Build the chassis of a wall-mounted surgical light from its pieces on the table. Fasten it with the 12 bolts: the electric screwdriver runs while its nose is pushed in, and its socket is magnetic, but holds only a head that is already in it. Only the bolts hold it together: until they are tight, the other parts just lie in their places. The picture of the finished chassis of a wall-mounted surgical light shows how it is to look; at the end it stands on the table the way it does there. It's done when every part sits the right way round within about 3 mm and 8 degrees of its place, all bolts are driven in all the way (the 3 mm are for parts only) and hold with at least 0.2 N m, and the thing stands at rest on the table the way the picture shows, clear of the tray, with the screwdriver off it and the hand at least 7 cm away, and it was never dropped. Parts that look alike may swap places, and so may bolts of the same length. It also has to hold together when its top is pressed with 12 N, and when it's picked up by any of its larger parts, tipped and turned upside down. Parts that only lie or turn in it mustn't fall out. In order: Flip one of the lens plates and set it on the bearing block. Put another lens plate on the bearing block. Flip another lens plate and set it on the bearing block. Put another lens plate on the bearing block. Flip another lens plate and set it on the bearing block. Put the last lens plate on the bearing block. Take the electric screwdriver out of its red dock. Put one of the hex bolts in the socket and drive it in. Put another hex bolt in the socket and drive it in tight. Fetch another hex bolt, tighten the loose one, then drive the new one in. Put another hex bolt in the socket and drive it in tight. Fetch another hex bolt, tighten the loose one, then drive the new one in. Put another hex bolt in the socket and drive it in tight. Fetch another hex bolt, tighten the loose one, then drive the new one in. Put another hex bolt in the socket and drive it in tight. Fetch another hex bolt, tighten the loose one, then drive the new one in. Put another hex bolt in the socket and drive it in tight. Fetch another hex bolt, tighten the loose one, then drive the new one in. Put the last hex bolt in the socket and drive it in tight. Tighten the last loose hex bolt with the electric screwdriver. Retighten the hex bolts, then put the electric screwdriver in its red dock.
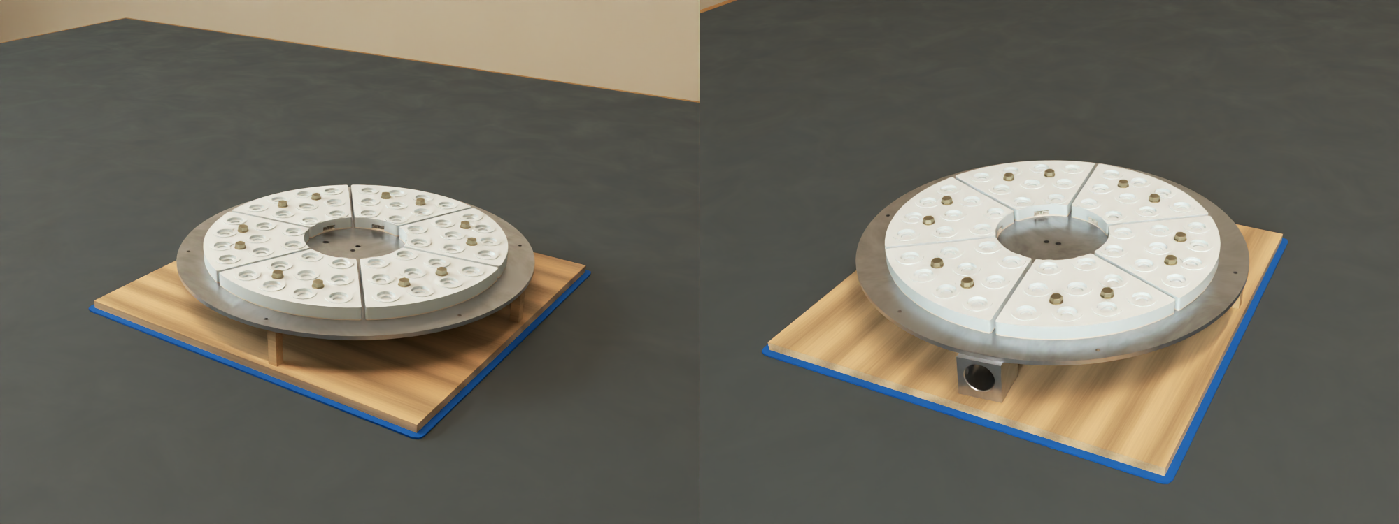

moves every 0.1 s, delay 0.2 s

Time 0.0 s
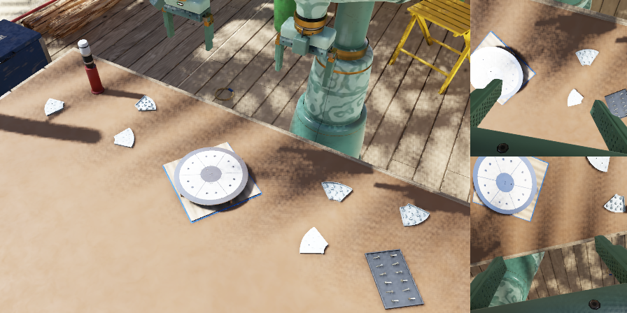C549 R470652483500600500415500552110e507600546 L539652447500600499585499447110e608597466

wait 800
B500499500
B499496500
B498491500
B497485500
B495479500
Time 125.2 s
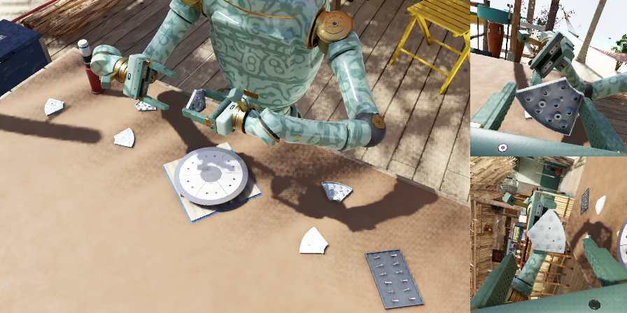C549 R457673459585505448472589463082e422718542 L471671450415507553553501585077e586690440

R503498499498500499500
hold
hold
hold
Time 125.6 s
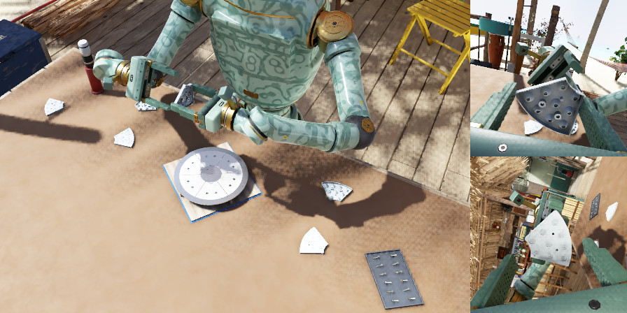C549 R459671458586500449475587457082e427719539 L466669451414501552552502586077e580693440

hold
hold
hold
hold
hold
hold
L500499501
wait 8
R501500500
R504500498
R509501496500499500500
R514501494
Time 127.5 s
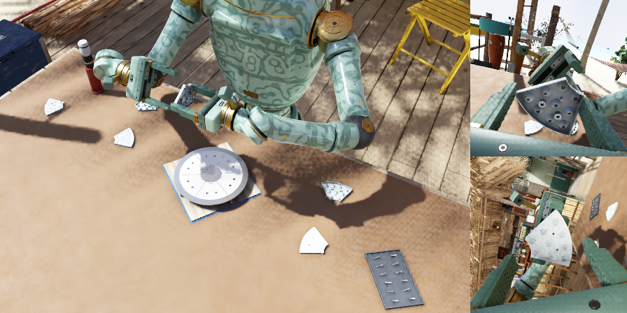C549 R459671458586500449475587457082e427719539 L466669451414501552552502586077e580693440

R516501493499500500500
R515500494499500500500
R512500495
R508499497
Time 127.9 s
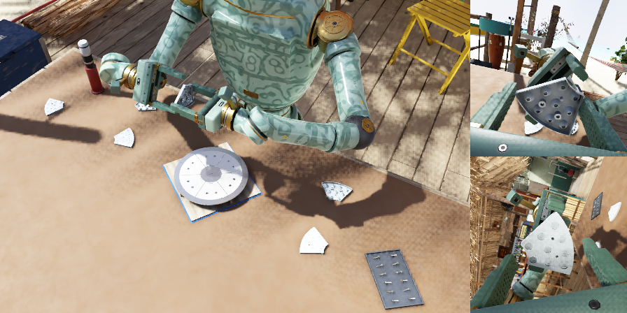C549 R465672455586499449475587457082e430720536 L466669451414501552552502586077e580693440

R504500498
hold
hold
R500499501500500500476
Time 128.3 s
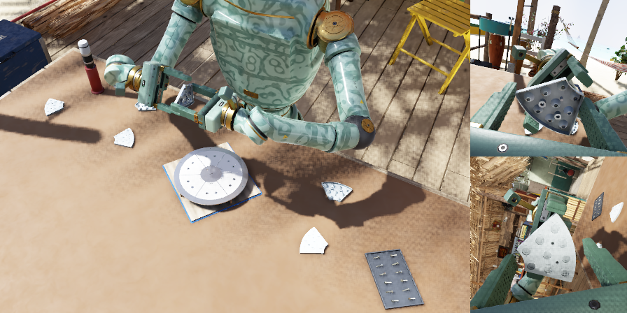C549 R468672453586499449475587457082e432720535 L466669451414501552552502586077e580693440

hold
hold
L500499501501500500500
hold
